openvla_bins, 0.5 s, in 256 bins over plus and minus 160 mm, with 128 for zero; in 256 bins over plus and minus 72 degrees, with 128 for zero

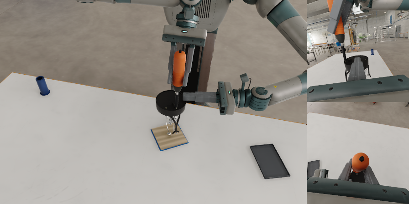R 76 -66 841, -14 98 16, -97 -17 19, 36. L 119 -20 970, -100 -3 8, 8 -68 72, 0. Base. Camera 1626, -1 -73 -68

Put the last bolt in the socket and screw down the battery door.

128 130 130 128 128 128 53 128 128 128 128 128 128 0 128 128 128
